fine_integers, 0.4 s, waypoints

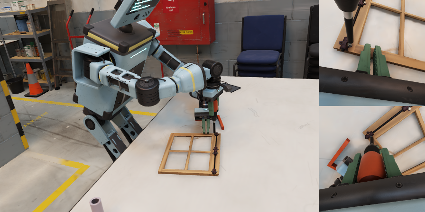R 580 -110 143, 0 0 -100, -20 -98 0, 38. L 536 -106 26, 22 -80 -56, -96 -27 0, 7. Base. Camera 908 -1286 755, -42 81 -42, 91 41 -11
58011,-10958,14263,31248,-3153,57,3791,53621,-10598,2609,18855,-14300,9951,729,0,0,0

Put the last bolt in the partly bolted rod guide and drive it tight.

58082,-10798,15345,31260,-3147,49,0,53551,-10493,2024,18953,-14346,9813,864,7,6,1
